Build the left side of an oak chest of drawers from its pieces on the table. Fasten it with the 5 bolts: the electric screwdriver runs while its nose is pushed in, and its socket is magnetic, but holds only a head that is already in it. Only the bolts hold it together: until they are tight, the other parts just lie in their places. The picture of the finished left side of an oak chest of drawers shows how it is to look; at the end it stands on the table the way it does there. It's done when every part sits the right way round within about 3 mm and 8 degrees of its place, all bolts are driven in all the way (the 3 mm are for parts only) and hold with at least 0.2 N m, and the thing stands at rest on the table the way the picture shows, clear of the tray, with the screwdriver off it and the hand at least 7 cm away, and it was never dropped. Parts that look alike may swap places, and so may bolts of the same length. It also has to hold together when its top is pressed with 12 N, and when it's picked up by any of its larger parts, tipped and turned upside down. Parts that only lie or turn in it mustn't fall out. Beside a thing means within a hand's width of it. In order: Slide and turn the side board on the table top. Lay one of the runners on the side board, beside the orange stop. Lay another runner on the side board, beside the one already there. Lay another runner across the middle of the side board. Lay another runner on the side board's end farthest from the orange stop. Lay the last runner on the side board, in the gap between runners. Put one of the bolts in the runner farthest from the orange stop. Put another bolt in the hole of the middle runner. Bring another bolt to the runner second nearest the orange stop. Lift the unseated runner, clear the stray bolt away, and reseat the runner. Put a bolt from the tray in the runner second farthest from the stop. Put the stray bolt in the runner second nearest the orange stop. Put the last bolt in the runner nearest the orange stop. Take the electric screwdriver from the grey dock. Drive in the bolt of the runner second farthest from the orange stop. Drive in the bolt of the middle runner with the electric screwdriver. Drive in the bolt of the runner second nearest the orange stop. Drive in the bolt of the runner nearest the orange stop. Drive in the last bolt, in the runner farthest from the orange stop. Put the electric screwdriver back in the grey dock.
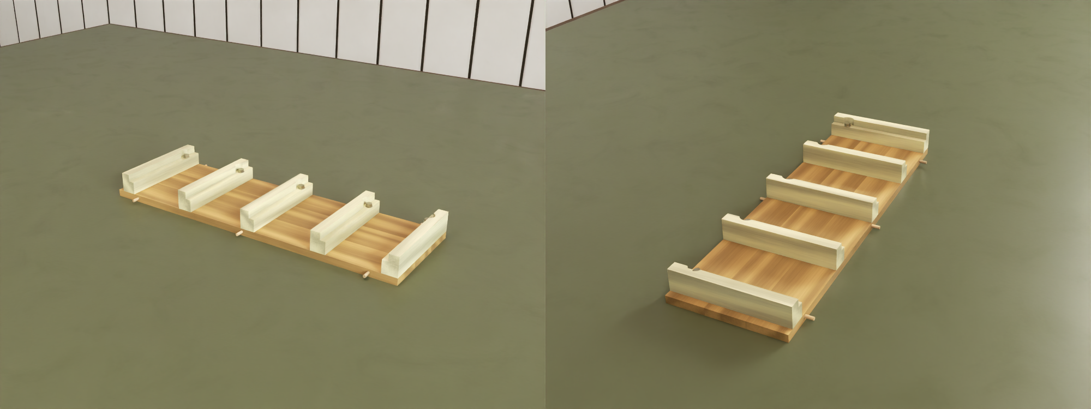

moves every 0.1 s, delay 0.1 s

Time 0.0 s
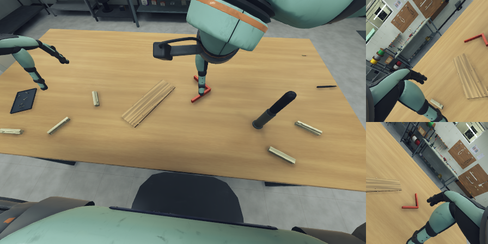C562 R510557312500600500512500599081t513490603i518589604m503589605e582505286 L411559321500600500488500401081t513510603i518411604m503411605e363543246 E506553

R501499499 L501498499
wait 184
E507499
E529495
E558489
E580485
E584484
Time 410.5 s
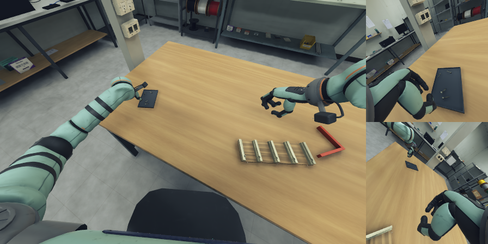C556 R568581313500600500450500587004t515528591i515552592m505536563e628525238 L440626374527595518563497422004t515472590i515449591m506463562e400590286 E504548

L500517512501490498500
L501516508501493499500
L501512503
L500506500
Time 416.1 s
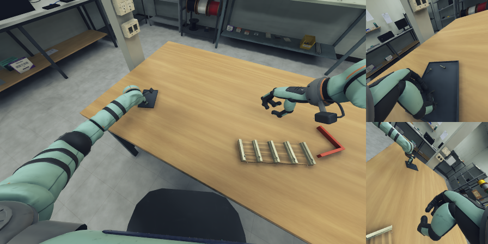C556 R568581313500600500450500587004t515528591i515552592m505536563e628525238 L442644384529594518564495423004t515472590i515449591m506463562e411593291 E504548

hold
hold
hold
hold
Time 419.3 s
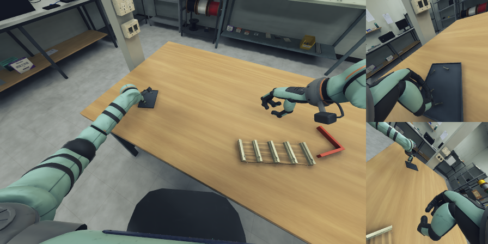C556 R568581313500600500450500587004t515528591i515552592m505536563e628525238 L441640382529594519564495423000t515466590i516456591m506463554e413598287 E504548

L496491495
L498494497
hold
hold
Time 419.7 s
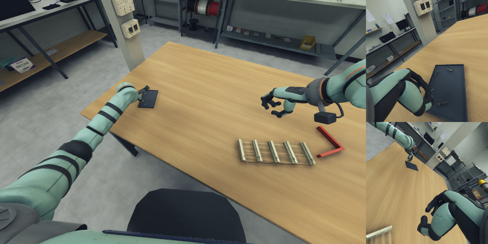C556 R569581313500600500450500587004t515528591i515552592m505536563e628525238 L439636380529594519564495423000t515466590i516456591m506463553e410598286 E504548

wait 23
Li500504498
hold
hold
hold
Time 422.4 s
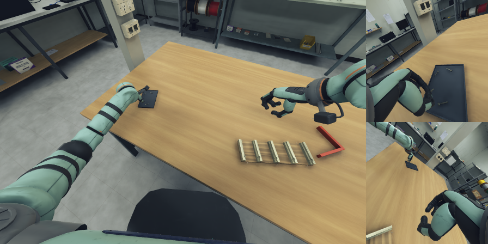C556 R568581313500600500450500587004t515528591i515552592m505536563e628525238 L439636380529594519564495423000t515466590i516456591m506463553e410598286 E504548

hold
hold
hold
hold
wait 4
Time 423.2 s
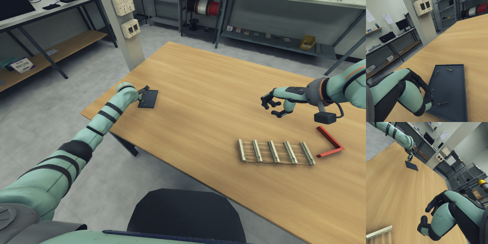C556 R568581313500600500450500587004t515528591i515552592m505536563e628525238 L439636380529594519564495423000t515466590i516456591m506463553e410598286 E504548

hold
hold
hold
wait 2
L500497499
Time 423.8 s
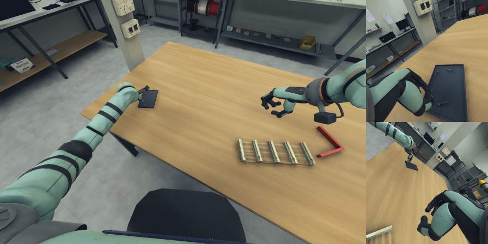C556 R568581313500600500450500587004t515528591i515552592m505536563e628525238 L439637380529594519564495423000t515466590i516456591m506463553e410598286 E504548

L500496499i501503498
L500495499
L499495499t501497499
L499495499
